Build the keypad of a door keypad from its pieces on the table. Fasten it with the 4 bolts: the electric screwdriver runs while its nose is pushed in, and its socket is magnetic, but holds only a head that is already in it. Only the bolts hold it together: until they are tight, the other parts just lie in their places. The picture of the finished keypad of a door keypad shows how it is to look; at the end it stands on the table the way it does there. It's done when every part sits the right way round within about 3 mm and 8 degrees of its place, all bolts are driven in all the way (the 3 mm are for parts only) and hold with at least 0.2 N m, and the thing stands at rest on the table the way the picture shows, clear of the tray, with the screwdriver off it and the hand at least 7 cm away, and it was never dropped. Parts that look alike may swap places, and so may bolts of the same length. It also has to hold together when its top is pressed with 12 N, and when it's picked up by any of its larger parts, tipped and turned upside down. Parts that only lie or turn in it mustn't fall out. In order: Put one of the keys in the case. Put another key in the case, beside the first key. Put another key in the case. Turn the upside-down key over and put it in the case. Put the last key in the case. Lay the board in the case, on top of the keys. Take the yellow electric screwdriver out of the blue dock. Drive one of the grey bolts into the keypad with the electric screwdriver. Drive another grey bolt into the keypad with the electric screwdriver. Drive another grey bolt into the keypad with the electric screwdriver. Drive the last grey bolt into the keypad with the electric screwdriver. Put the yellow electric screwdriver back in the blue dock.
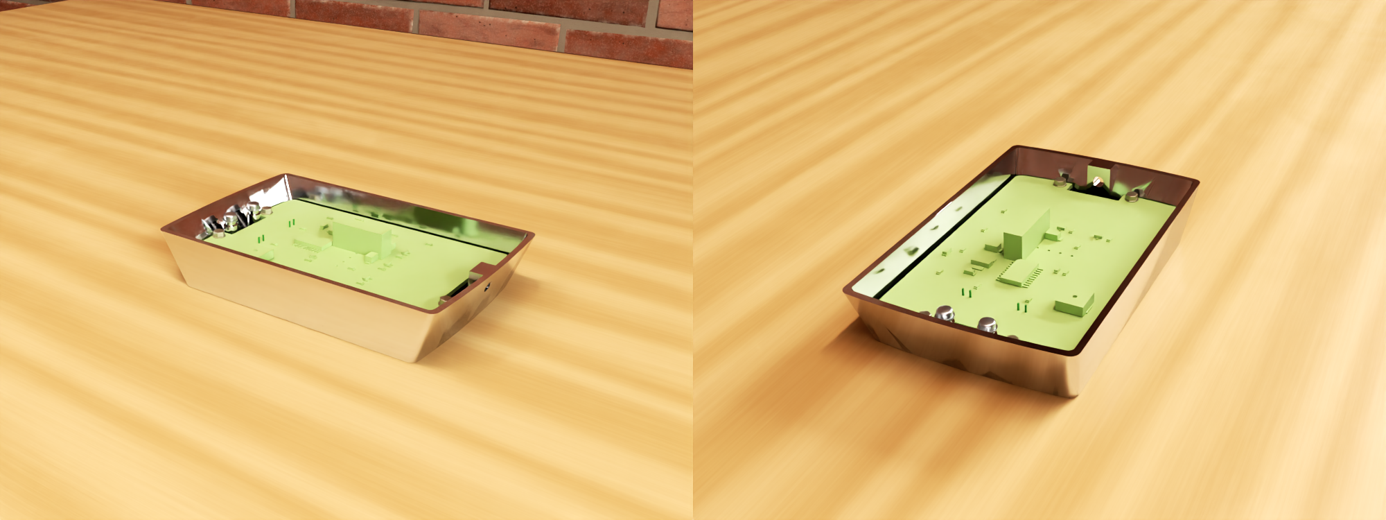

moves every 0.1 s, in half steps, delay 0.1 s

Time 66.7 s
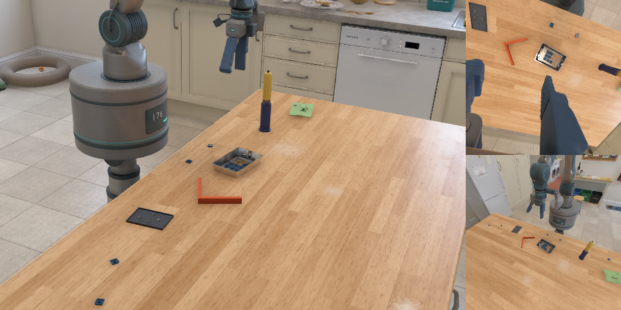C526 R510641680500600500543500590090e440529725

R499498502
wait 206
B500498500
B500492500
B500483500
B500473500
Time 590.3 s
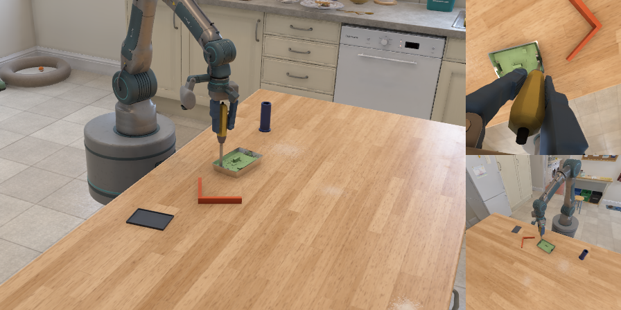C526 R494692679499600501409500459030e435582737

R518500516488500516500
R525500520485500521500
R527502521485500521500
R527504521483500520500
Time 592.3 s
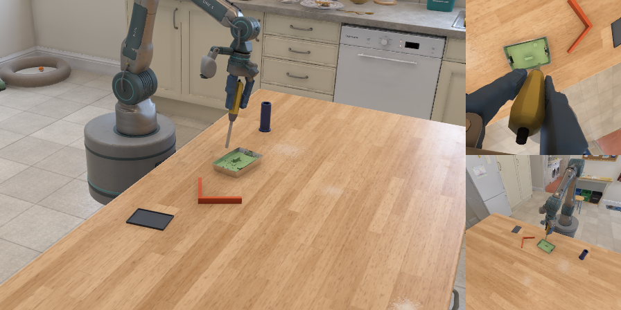C526 R505677695485598489410482459030e436581744

R540478598506500494500
R540476598506500494500
R540474595506500494500
R539476597506500494500
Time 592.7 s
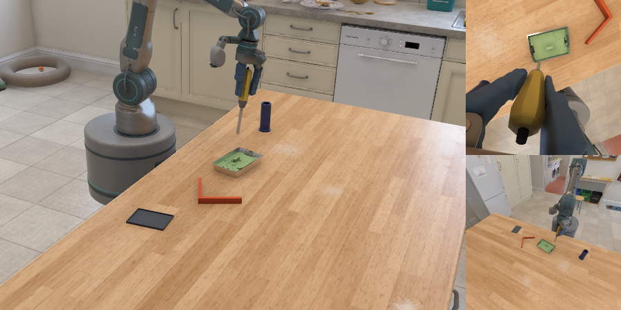C526 R513673715489599492410486459030e434581749

R539478597506500494500
R539478597507500493500
R539476597507500493500
R537476596506500494500
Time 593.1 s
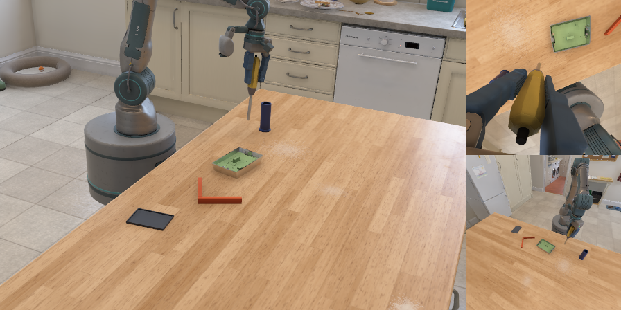C526 R521669735493600495409491459030e435581752

R539478597506500494500
R540480595506500494500
R539478593506500494500
R536478590506500494500
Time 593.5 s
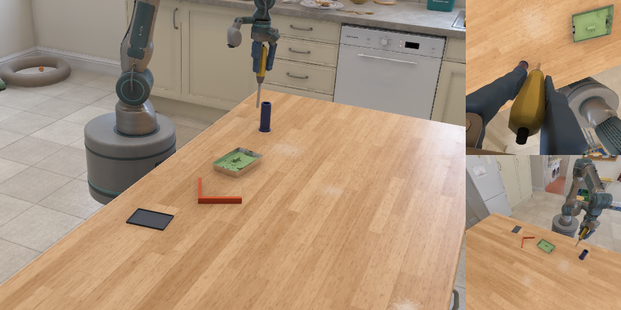C526 R529665754496600497409495458030e438581755

R529480579504500493500
R521484558504500493500
R512488533
R506494513
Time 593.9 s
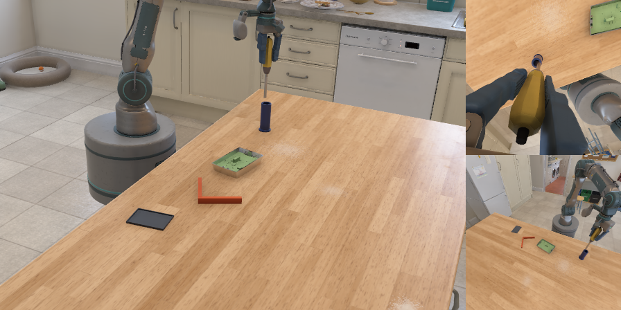C526 R534662769500600500409500458030e441582758

R501496503
hold
hold
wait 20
R497502501
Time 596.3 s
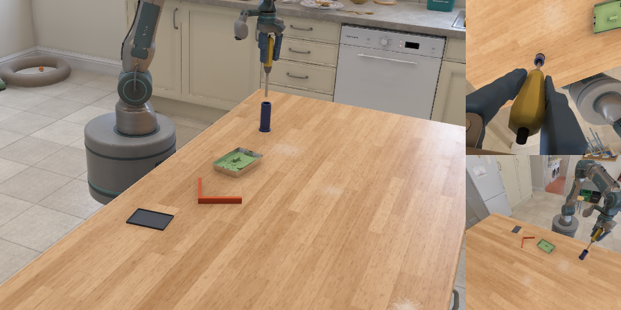C526 R535662770500600500409500458030e442582758

R497514501
R498532499
R498546499
R496554500
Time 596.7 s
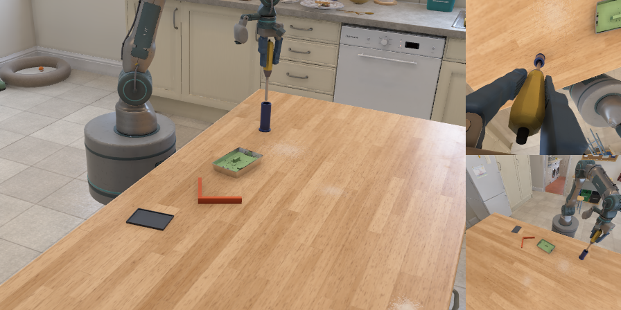C526 R535667770500600500409500458030e443582758

R497556501
R497558501
R497558501
R497554498
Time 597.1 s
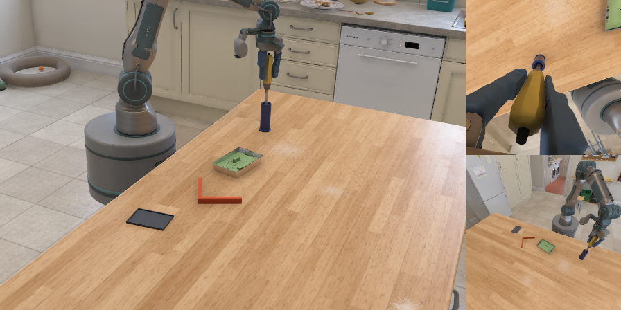C526 R535680770500600500409500458030e446583758

R497548498
R498540499
R497532501
R498522499
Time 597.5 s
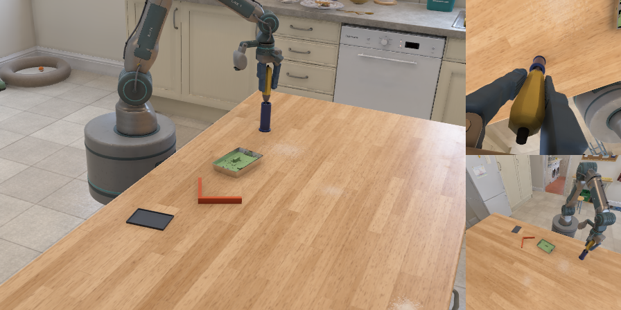C526 R535690770500600500409500458030e450584759

R497516498
R497508498
R497504501
R497500501502500501500
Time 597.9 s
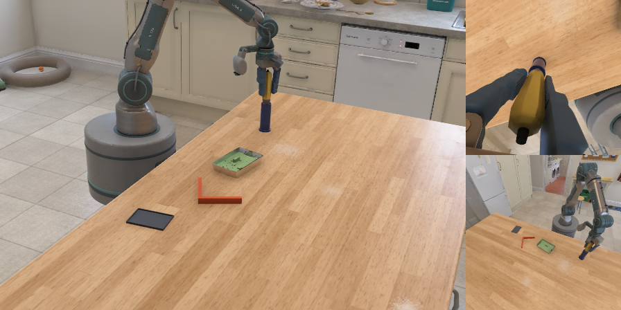C526 R535694770501600500409501458030e451585759

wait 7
R496498502
R498500503
R499504502502500501514
R499504502502500501512
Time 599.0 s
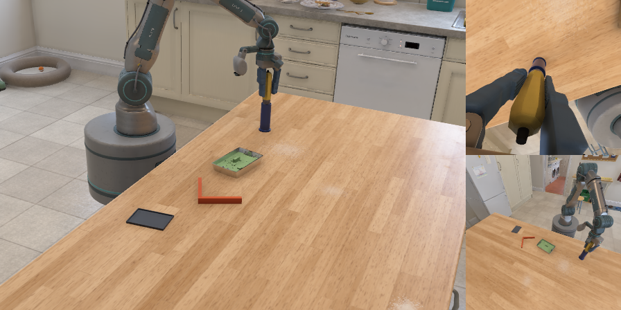C526 R536694770500600500409500458030e452585759

hold
R499498502
R497496501501500498510
R494492499
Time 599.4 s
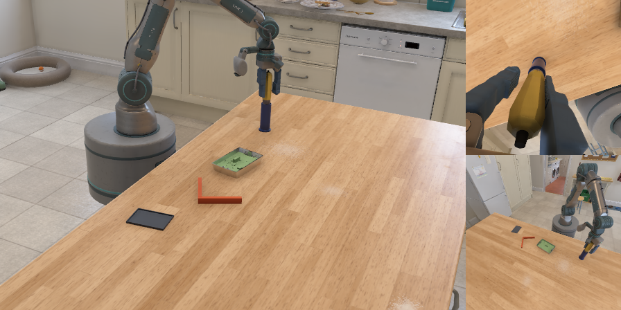C526 R535695770500600500409500459043e453586759

R493486496
R494482491
R500474486500498500507
R505462477
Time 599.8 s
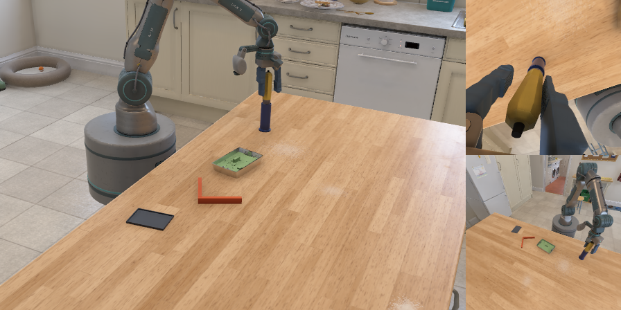C526 R535693769500600501409501459052e451585759

R509450470500500500500
R513444461
R515442453
R516444448
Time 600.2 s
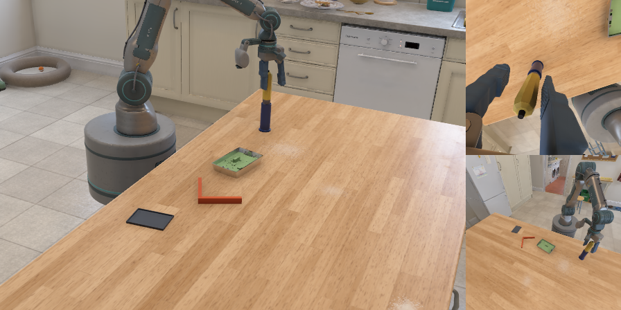C526 R537684764500600501409501458058e449584757

R514452455
R509466466
R505480480
R501490491
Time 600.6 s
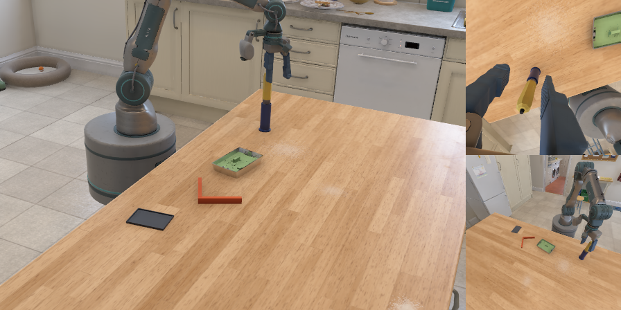C526 R540675755500600501409501458058e449584755

hold
hold
hold
hold
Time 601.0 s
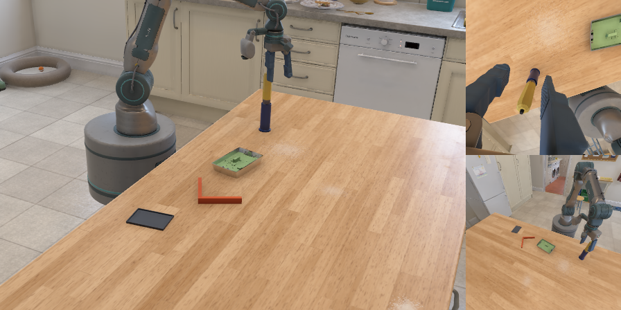C526 R541674754500600501409500458058e449584754

hold
hold
hold
hold
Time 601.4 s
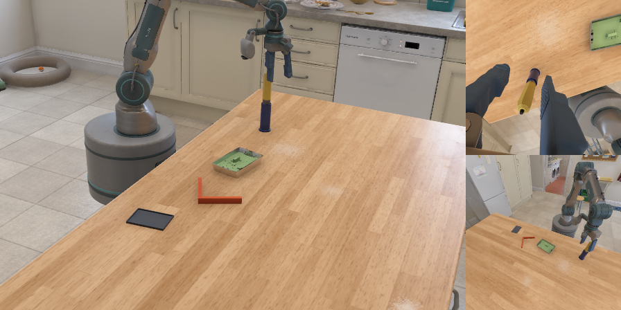C526 R541674754500600501409500458058e449584754

hold
hold
hold
hold
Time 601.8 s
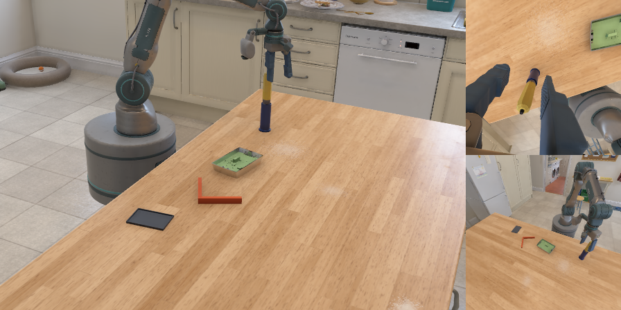C526 R541674754500600501409500458058e449584754

done
